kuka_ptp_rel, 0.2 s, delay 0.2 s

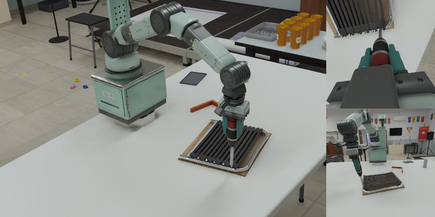R joints 9 58 3 61 1 66 -110, 606 -96 190, -9 6 -99, 97 23 -7, 37. Camera 1361 -1194 1006, -62 63 -47, 74 67 -8

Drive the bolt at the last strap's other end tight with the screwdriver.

PTP_REL {A1 -0.03, A2 0.09, A3 0.00, A4 -0.07, A5 0.00, A6 -0.02, A7 0.02}
GRIP(0.3)
